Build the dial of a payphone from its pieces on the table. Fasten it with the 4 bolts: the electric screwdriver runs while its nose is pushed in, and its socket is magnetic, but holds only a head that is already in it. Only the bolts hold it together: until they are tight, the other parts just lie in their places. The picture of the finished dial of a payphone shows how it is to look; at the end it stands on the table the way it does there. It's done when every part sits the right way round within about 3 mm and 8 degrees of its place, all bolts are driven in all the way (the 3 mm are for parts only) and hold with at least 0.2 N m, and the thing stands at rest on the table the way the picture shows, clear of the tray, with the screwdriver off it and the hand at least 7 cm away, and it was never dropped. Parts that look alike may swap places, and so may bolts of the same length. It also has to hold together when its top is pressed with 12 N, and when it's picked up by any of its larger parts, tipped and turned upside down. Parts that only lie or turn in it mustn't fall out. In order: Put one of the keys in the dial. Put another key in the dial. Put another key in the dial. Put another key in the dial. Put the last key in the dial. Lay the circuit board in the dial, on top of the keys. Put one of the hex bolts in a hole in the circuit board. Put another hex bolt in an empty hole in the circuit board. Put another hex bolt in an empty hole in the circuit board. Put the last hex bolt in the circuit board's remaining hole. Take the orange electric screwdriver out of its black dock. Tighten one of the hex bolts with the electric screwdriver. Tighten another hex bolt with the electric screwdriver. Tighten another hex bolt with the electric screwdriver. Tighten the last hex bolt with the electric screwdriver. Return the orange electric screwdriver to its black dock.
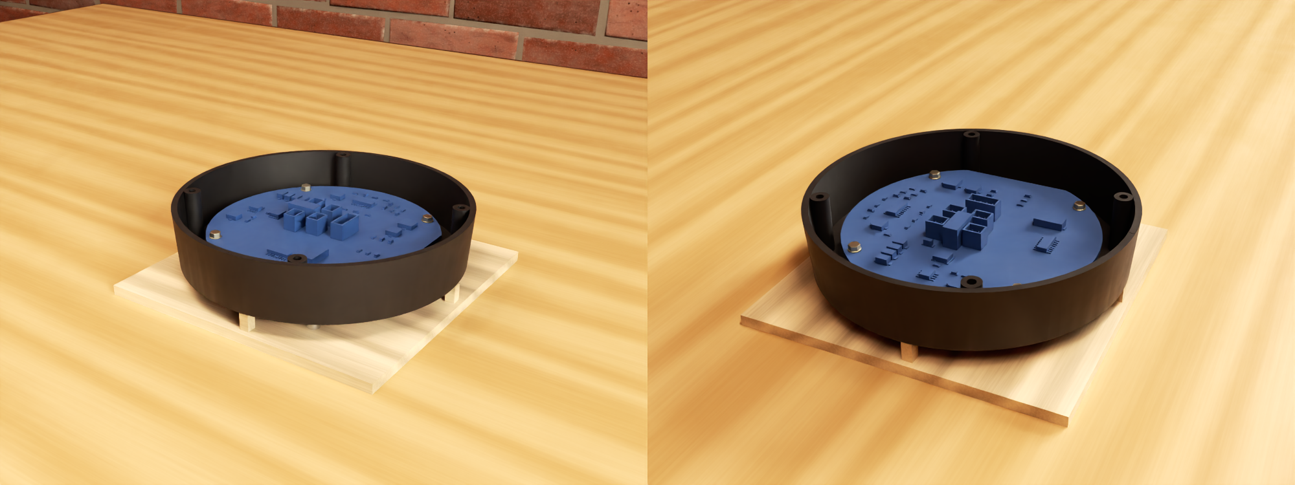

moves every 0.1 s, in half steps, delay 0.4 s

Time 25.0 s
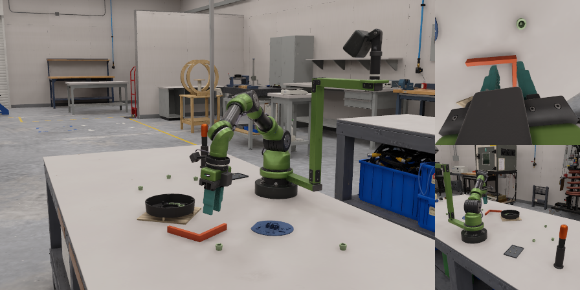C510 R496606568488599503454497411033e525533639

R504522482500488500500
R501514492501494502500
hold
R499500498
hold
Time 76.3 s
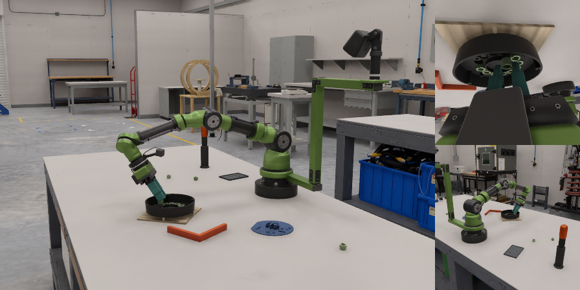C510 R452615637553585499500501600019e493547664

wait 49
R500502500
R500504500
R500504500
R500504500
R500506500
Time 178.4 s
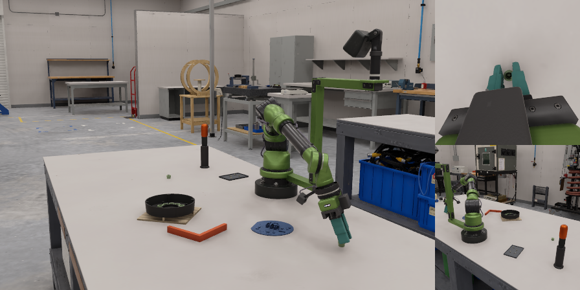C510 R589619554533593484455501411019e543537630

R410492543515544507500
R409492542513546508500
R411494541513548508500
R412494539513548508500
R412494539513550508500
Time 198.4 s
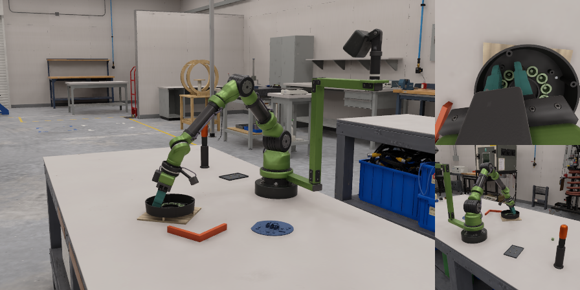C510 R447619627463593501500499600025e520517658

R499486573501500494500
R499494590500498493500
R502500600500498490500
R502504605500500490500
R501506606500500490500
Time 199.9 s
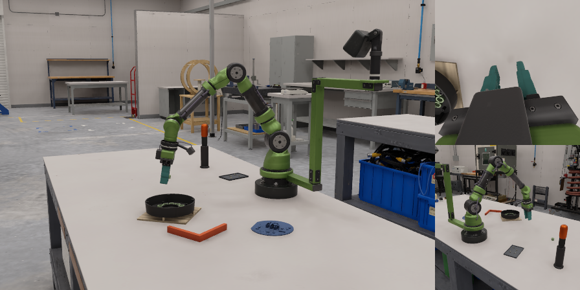C510 R448613691485599500498499600033e517507692

R498504606501498487500
R496504607501498487500
R498506606500500490500
R501508603501500492500
R502508595501500492500
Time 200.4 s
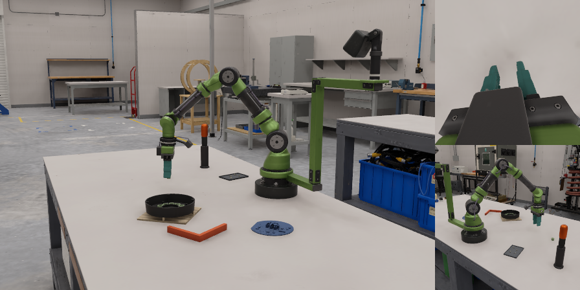C510 R448614720497600501497499600033e512511704

R503508585500500493500
R501508569
R499508553500500497500
R500510537
R501510524502500499500
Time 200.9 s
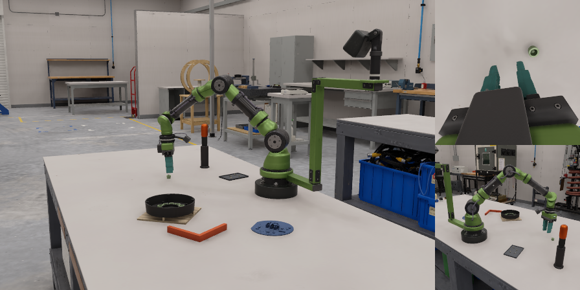C510 R448616748506600500496500600033e505519717

R499506513
hold
hold
hold
hold
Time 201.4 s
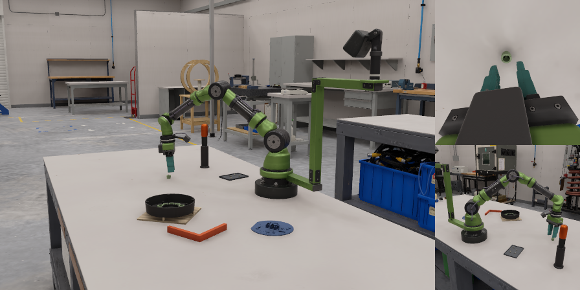C510 R448619759508600500496500600033e502525723

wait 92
R499504498499508496500
R499508496499518488500
R499510496498524487500
R499510496498524487500
R500510497499520488500
R499510498500512493500
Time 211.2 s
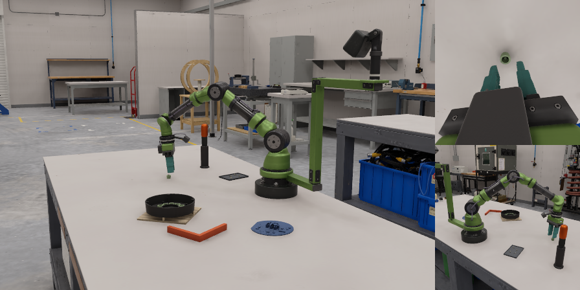C510 R448619759511599500500500600033e502526724

R500510500500506497500
R500512500
R500510500
hold
hold
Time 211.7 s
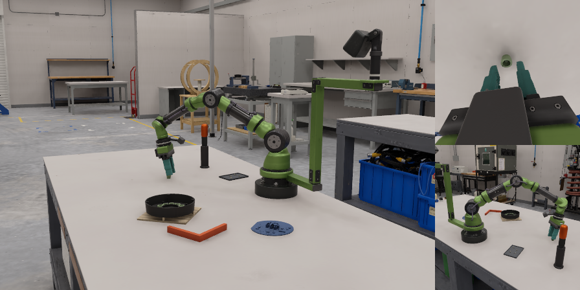C510 R447622758520598496517500598033e497533724

R500498500500500500478
hold
R500500500
hold
hold
hold
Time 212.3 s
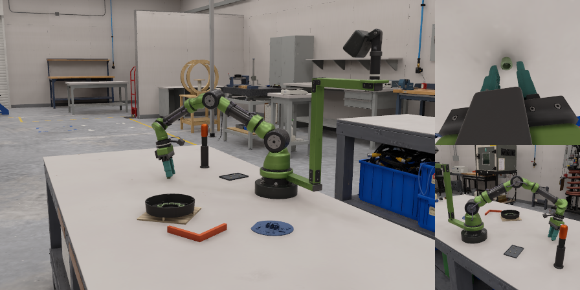C510 R447623758520598496518500598033e496534724

hold
R500500500500500500492
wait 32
R500490497
R500476490
R502468472500502500500
R501466447500504500500
R502470422499506498500
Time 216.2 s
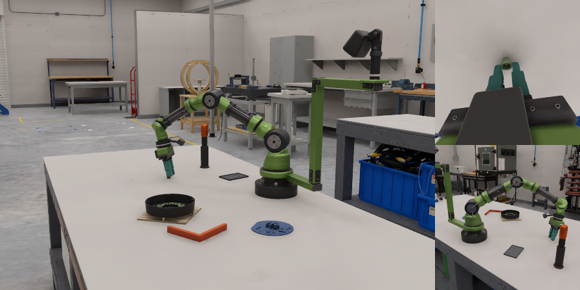C510 R447623758520598496518500598019e496534724

R504478403499506498500
R503484396500506500500
R504486393500508500500
R504488393499508498500
R502490392499508498500
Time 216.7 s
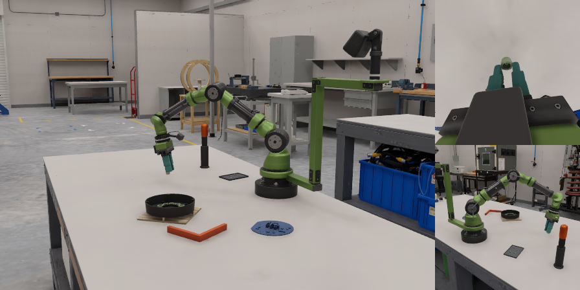C510 R448615745520598495521500598019e499527717

R502490392500510500500
R504490393500510500500
R502490394500510500500
R500492396499510498500
R502492394499510498500
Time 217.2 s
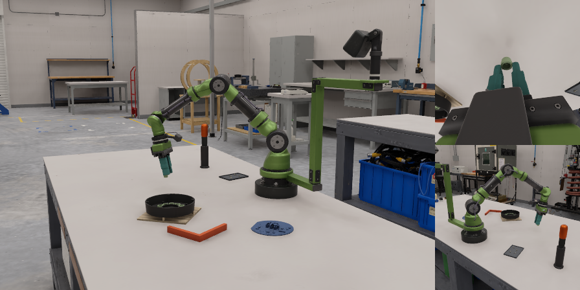C510 R449612715520598494528500596019e503518703

R505490395500508500500
R506490394498508501500
R504492393498510501500
R502492394500510500500
R502490394499508498500
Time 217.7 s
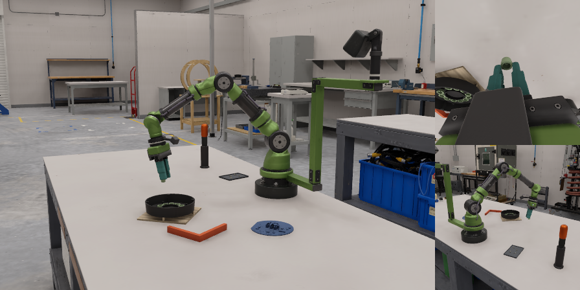C510 R449609686520598492537500593019e506516692

R502490394499508498500
R502494394500508500500
R502498402498506501500
R503502413498504501500
R502508429500504500500
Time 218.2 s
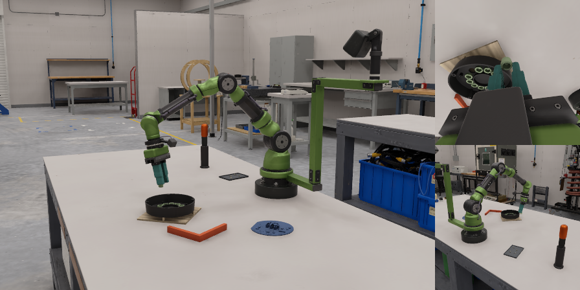C510 R450606657519598490545500589019e507516680

R502518449500504500500
R500528470
R499536488e487516499
R499538498
R498532501
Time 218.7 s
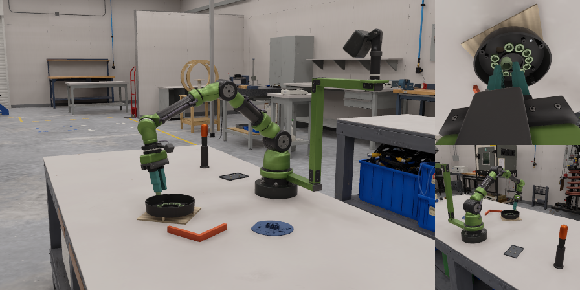C510 R451607633519598490549499587019e506522669

R500524500
R500516500
R500508500
R500504500
hold
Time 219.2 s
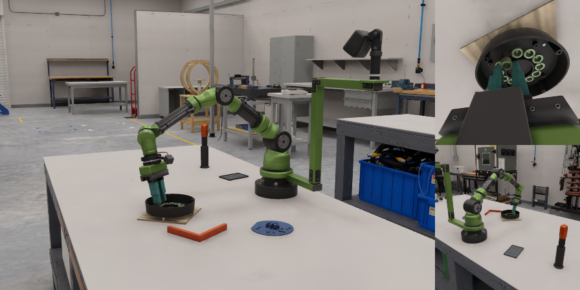C510 R451616631519598489550500587019e504526668

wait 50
R498500501
R500502503
R501504502
R500506500
R499506498
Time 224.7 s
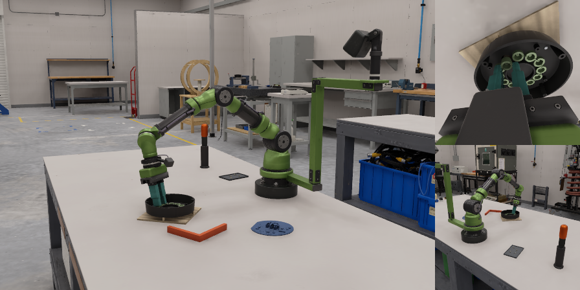C510 R451618631519598489550500587019e503527667

R500504500
R500504500
hold
R500502500
hold
